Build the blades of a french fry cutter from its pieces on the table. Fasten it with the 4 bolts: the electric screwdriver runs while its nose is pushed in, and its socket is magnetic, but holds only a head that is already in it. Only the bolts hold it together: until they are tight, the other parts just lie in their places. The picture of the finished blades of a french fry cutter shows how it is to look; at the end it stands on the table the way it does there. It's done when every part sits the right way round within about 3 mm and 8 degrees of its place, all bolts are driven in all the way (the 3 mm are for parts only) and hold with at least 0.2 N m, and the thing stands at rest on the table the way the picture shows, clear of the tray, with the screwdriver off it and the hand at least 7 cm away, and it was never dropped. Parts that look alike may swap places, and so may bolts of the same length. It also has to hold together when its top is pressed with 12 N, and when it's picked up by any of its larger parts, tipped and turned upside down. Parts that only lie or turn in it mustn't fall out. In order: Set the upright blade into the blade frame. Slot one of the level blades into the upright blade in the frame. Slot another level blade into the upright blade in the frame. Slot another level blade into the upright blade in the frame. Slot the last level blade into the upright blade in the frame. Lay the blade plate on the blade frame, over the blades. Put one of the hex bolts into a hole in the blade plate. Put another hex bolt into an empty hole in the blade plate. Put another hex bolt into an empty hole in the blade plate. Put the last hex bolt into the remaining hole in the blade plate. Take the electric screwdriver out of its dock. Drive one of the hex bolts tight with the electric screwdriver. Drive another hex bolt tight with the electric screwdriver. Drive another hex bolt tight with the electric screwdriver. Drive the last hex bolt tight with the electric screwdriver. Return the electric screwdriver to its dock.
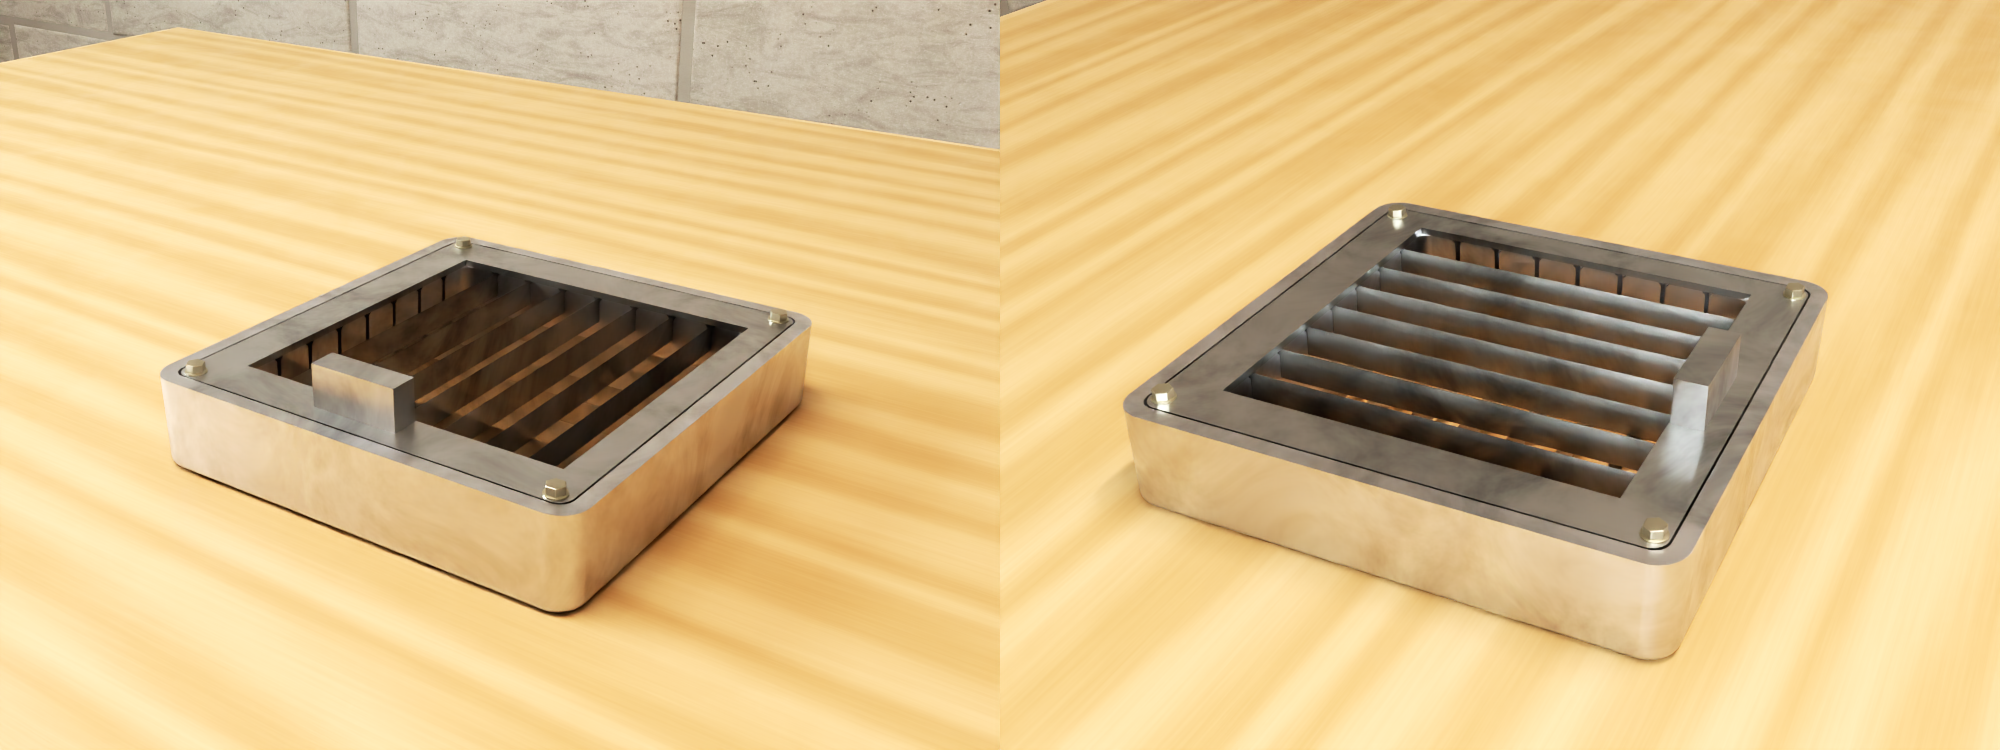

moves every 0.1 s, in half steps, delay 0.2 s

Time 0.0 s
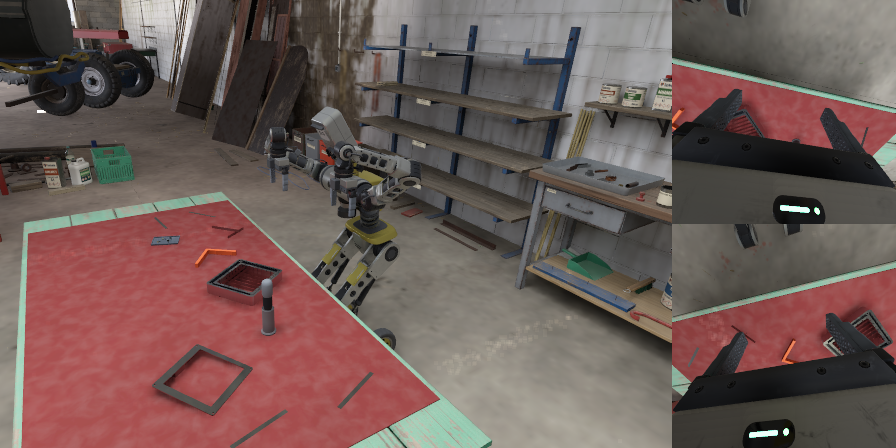C525 R444659691500600500553500415110e432636755 L510654618500600500553500415110e573625644

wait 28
R500498500 L500498500
R500490500 L500490500
R500474500e500474500 L500474500e500474500
R500458500e496456501 L500458500e502456498
R500448500e494444501 L500448500e504444497
R500444500e494440501 L500444500e504438497
R500440500e494436499 L500440500e505434495
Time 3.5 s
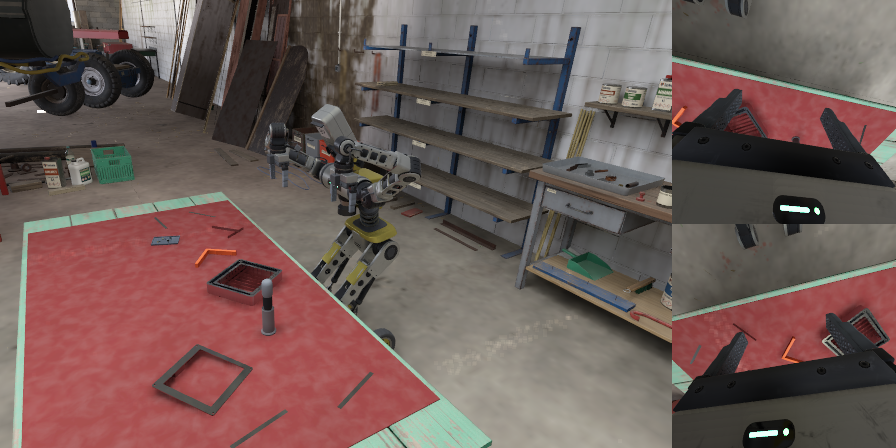C525 R444653691500600500553500415110e433631754 L510649618500600500553500415110e572620645

R500440500e489436498 L500440500e507434493
R500446500e486440499 L500448500e508436488
R500458498e484450499 L500458500e512444486
R500472498e481462497 L500470500e512456486
R500486498e483480497 L500486500e510472488
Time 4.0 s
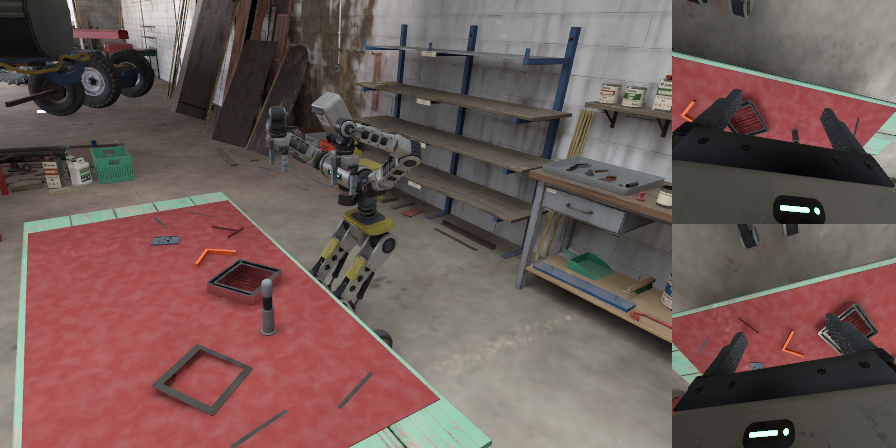C525 R444637691500600500553500415110e434616755 L510633618500600500553500415110e571606646

R500496500
hold
hold
hold
hold
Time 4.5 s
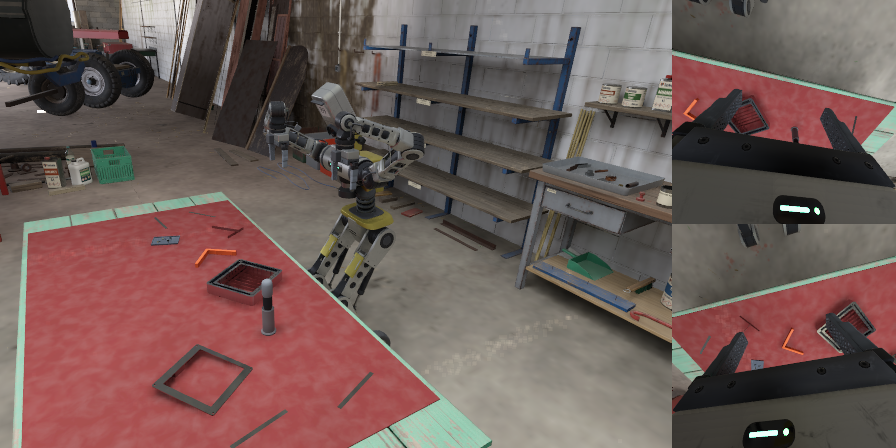C525 R444634691500600500553500415110e432611755 L510630618500600500553500415110e573600644

hold
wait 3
L498500500 B500500497
R497500505500502500500 L492500499500502500500 B500500490
R492500512500504500500 L480500502500504500500 B500500482
R487500519500506500500 L470498505500506500500 B500500473
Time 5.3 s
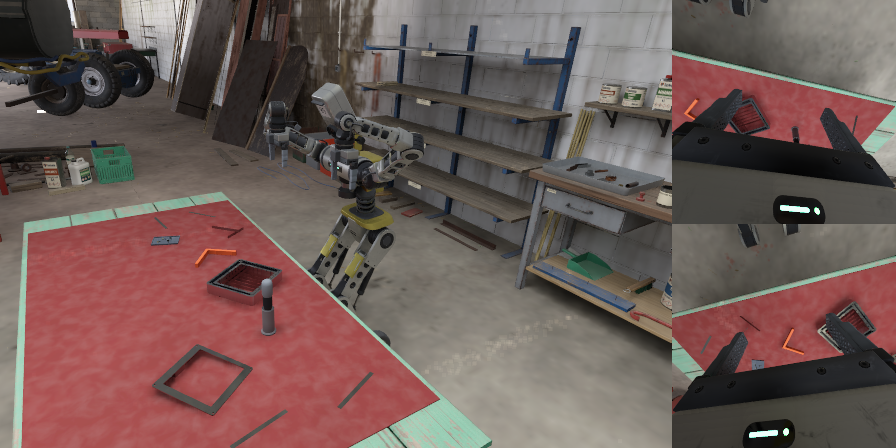C525 R444633692500600500552500415110e432611755 L509629618500600500552500415110e572600644

R486500523500506500500 L467498508500508500500 B500500464
R486500525500508500500 L467500508500508500500 B500500456
R488500523500508500500 L467500508500508500500 B500500449
R490500522500508500500 L467500510500506500500 B500500442
R492500522500506500500e494496523 L472500511500506500500 B500500436
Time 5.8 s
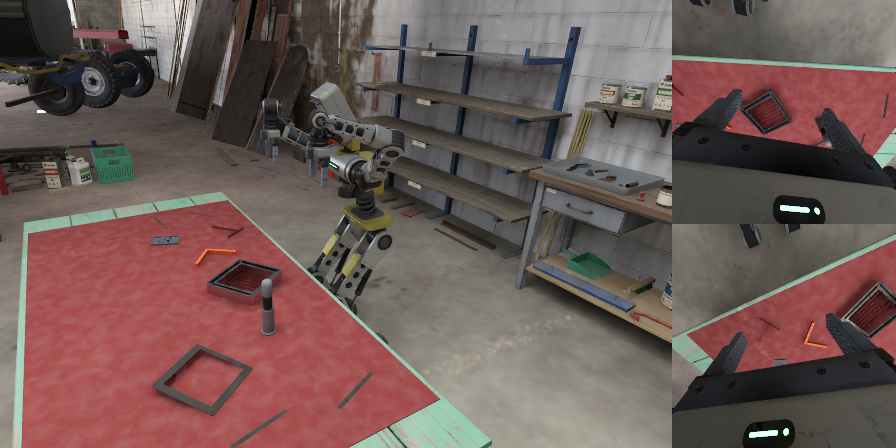C525 R436633706500600500537500407110e431611770 L488629623500600500537500407110e554597640

R493500519500506500500 L476498513500506500500 B500500431
R495498519500506500500 L480500512500506502500 B500500427
R497498517 L482500511 B500500423
R498500513500502500500 L486500511500504500500 B500500421
R500500510500502500500 L491500508 B500500419
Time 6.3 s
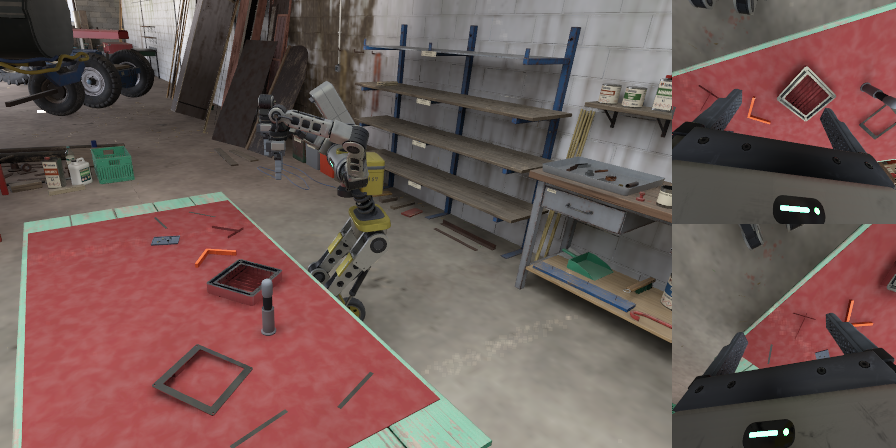C525 R426633740500600500504500400110e439611799 L448629643500600500504500400110e521594639

R501500506500502500500 L495500505 B500500419
R501500504 B500500419
B500500421
R500500498 L502500498 B500500423
R499498494 L503500493 B500500426
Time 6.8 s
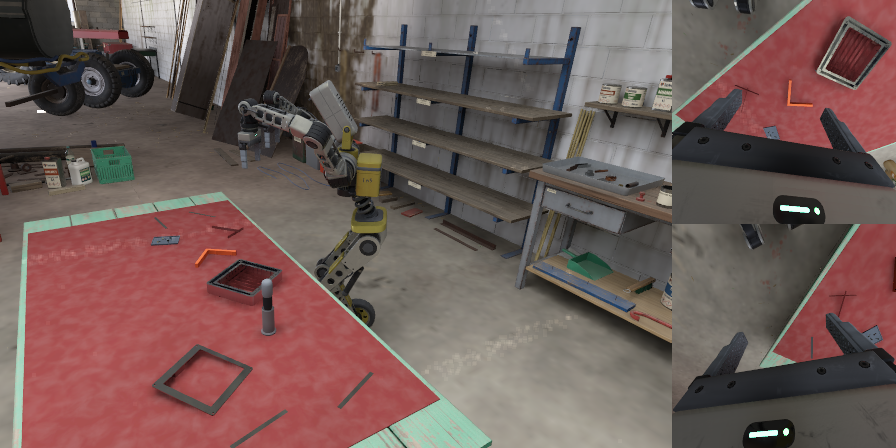C525 R429633773500600500472500404110e459612826 L418629675501600500472500404110e486594648

R499498492500498500500 L506500491500498502500 B500500431
R496500489500496500500 L508500486500496502500 B500500436
R493500485500496500500 L509500482500496500500 B500500442
R493500483500496500500 L508500478500496500500 B500500448
R491500483500494500500 L508500476500494500500 B500500456
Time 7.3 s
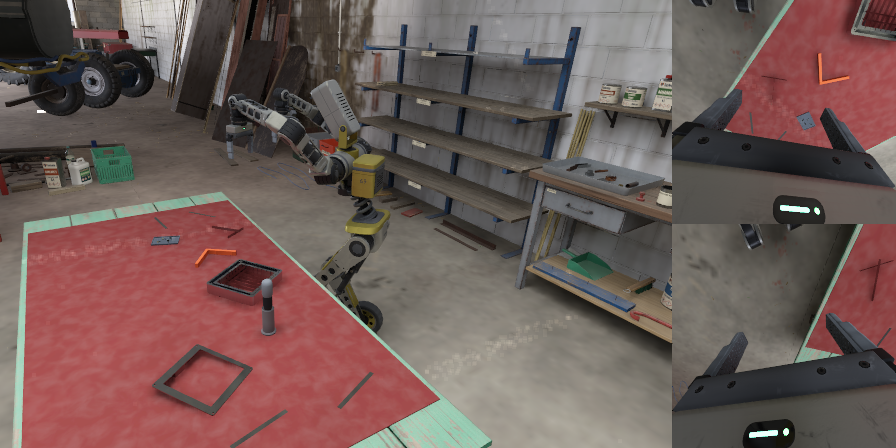C525 R437633796500600500449500414110e481611840 L403629704500600500449500414110e461594661

R491500481500494500500 L509500474500494500500 B500500463
R488500478500494500500 L509500470500494500500 B500500472
R486500478500492500500 L508500466500492500500 B500500480
R486500476500492500500 L510500466500492500500 B500500489
R486500476500492500500 L510500466500492500500 B503500497
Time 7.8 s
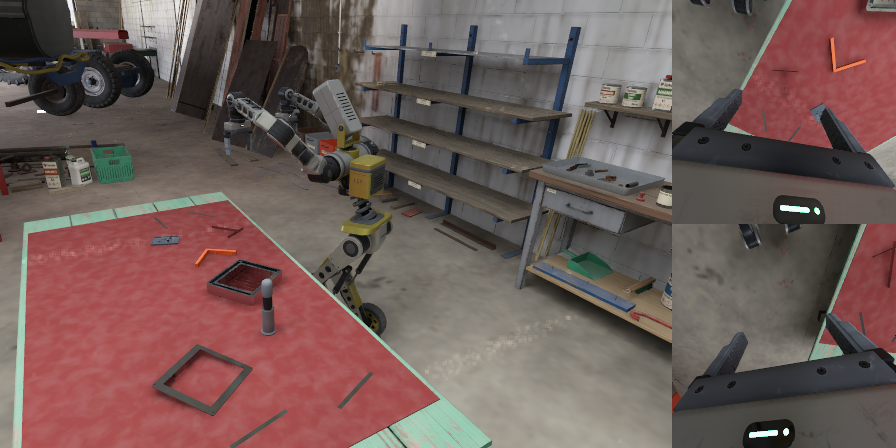C525 R442633803500600500442500419110e493611842 L399629715500600500442500419110e450596668

R488500478502494500500 L509500470500494500500 B513500500
R491500485500496500500 L506502479500496498500 B528500500
R491502497 L499502492 B542500499
L496502501 B552500499
B557500499
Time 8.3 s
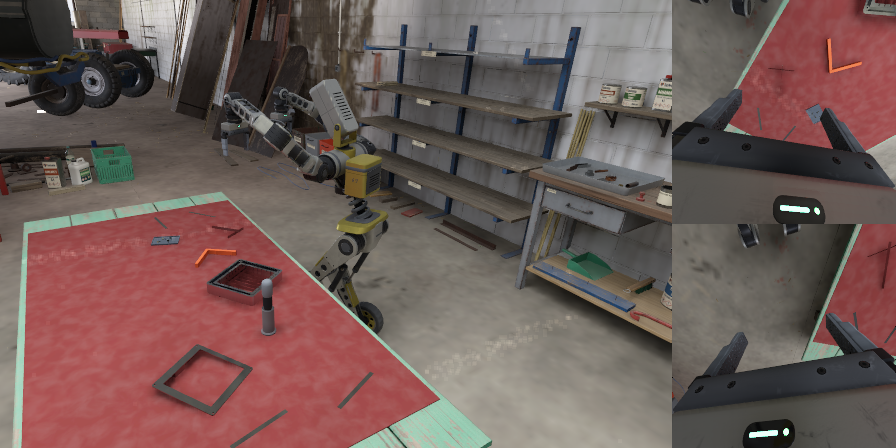C525 R433633803500600500445500416110e487611841 L395629712500600500445500416110e446600666

R500500498500498500500 L500500498500498500500 B557500500
B551500500
B541500499
L504498499 B528500499
B513500500
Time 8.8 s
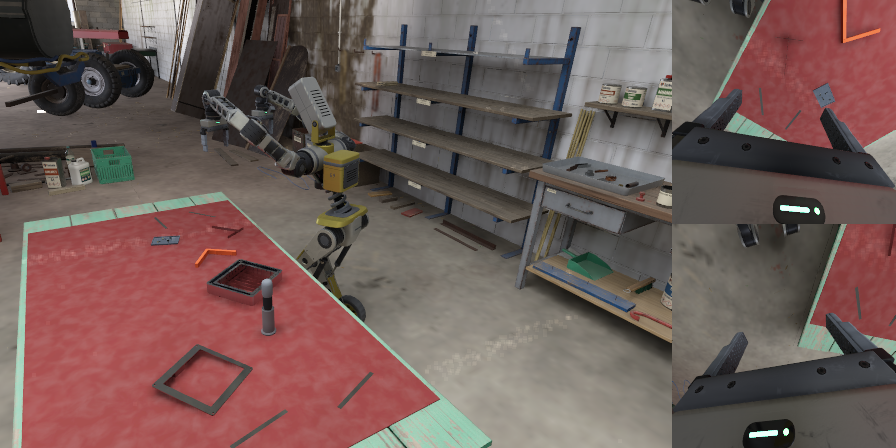C525 R407633820500600499446500416110e462611857 L369629729500600500446500416110e422600682

hold
hold
hold
hold
hold
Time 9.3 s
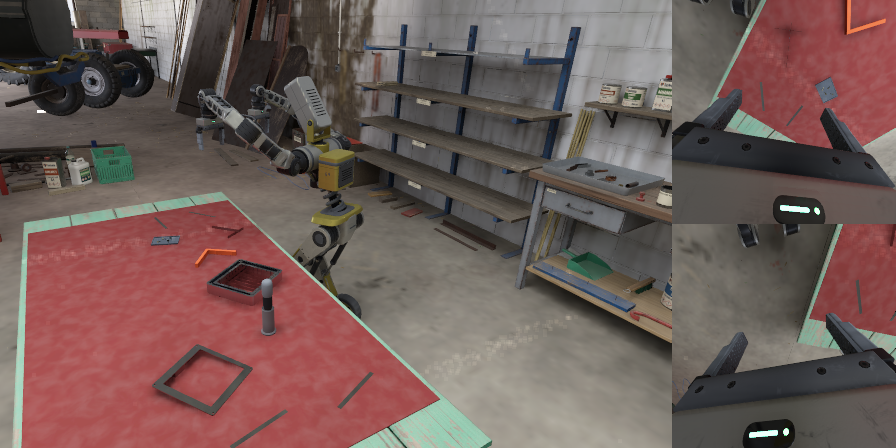C525 R404633822500600500446500416110e456611861 L366629731500600500446500416110e415600686

hold
hold
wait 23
B507500500
B520500500
B531500500
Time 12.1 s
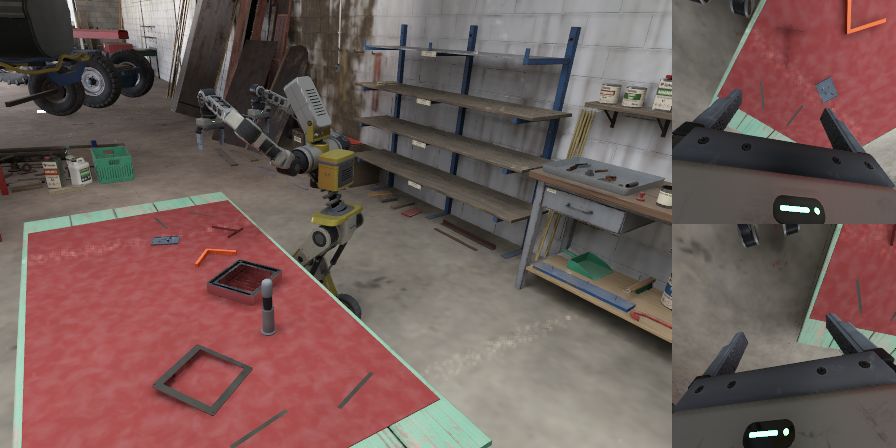C525 R404633822500600500446500416110e456611861 L365629732500600500446500416110e415600686

B530500499
B518500500
L505498495 B507500505
R502496487500496500500 L509496484500498502500 B507500516
R490500477500492500500 L511500470500494500500 B513500531
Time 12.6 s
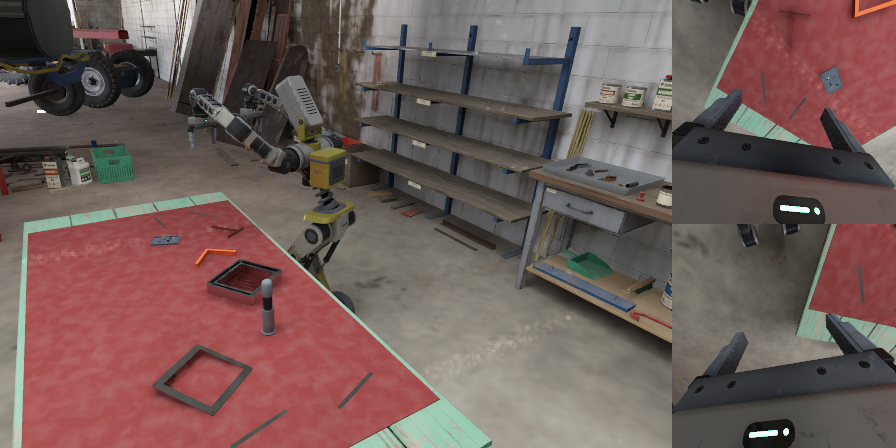C525 R393634830500600499446500416110e446611867 L354629739500600500446500416110e405600693

R478502469500490500500 L513504457500490498500 B521501545
R481502463500490500500 L520502452500488500500 B528502556
R487500464500490500500 L523500457500488500500 B532502565
R491500471500490500500 L521500468500490500500 B535502570
R494500481500492502500 L518498476500494500500 B536502572
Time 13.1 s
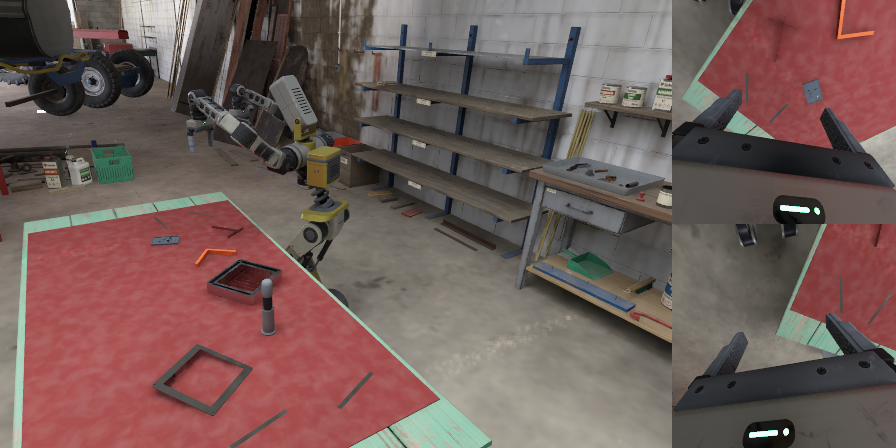C525 R378633815500600499464499407110e424610860 L358629718500600500463500407110e413604682

R498500488 L514500485500496498500e513502496 B535502571
L503500495 B532502567
R501500504500502500500 L495498505498502500500 B528502560
R500500512500504500500 L486500513498506500500 B524501549
R500500524500508500500 L475500521500508500500 B518501537
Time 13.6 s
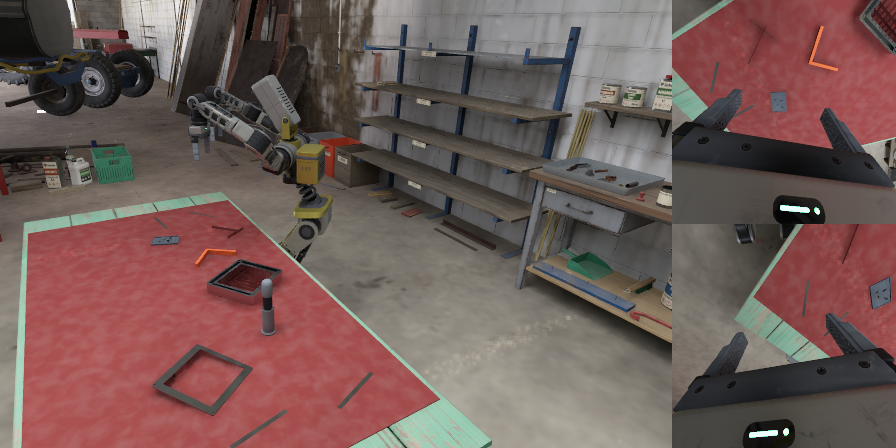C525 R354633790500600499495499400110e388610845 L366629692500600501495501400110e428607674

R498500535500510500500 L467498528500508500500 B511500523
R499500539500512500500 L461498531500510500500
R499500541500512500500 L461500533500512500500
R500498535500508500500 L468500528500510500500
R499500518500504500500 L480500516500506502500
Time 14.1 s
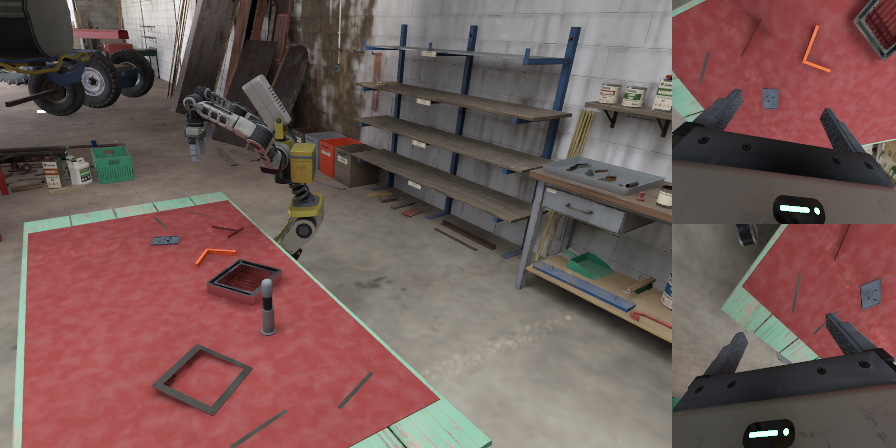C525 R346633785500600500500500400110e372610844 L363629688500600500500500400110e428602676

hold
L498500500
R500498502 L498500502
hold
L500500500
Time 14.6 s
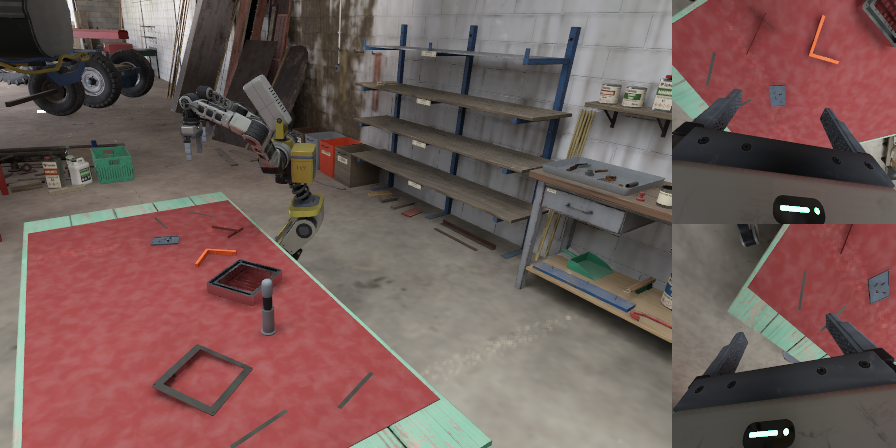C525 R346633790500600500495500400110e373611849 L358629692500600500495500400110e424600678

hold
L500500500
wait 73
L498500500500502502500
L494498501499506506500
L488496500498510511500
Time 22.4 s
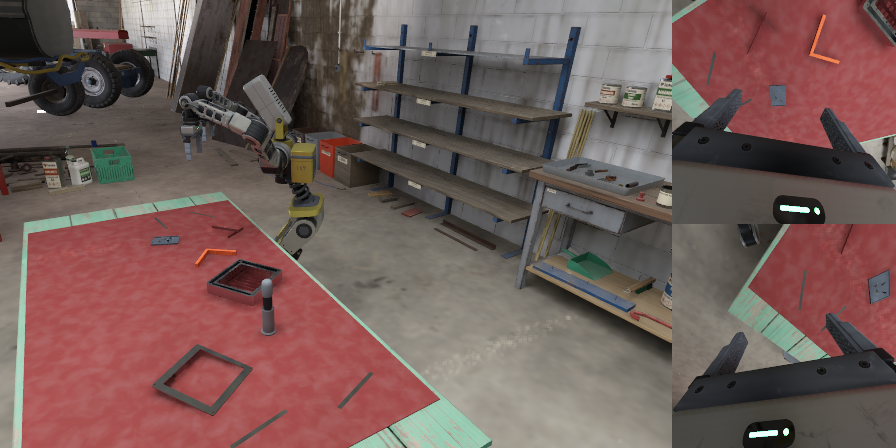C525 R346633790500600500495500400110e373611849 L358629693500600500495500400110e424600678

L484492501495514517500
L478488502494518523500e516502497
L474484505493524528500
L469480506489528530500
L465472506486532535500e519508492
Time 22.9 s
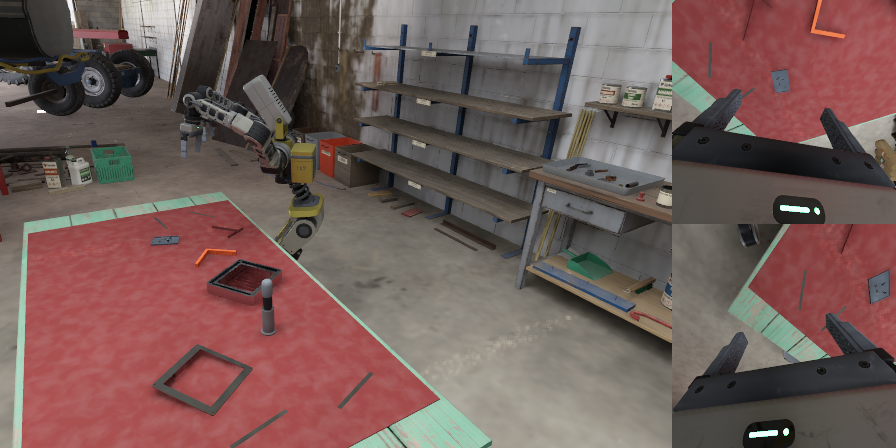C525 R346633790500600500495500400110e372611849 L354627693484599497482495402110e426601677

L461464507481536542500
L459454509478538547500e525512489
L457446510472540550500
L457436512465542553500e522518488
L459426511459542556500e523520490
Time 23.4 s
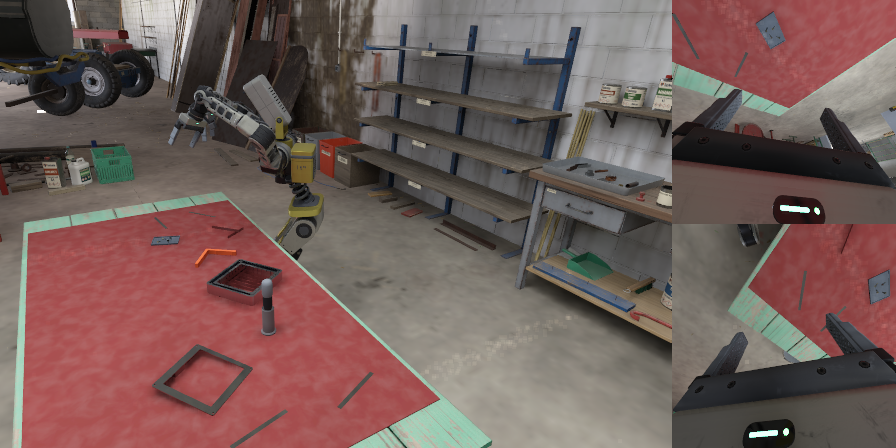C525 R346633790500600500495500400110e373611849 L343617695447585493458467415110e431603675

L462418513453540557500
L465414510446538559500e516526485
L469412510438536562500e516528485
L475418511434530561500
L478428512431526555500e505530483
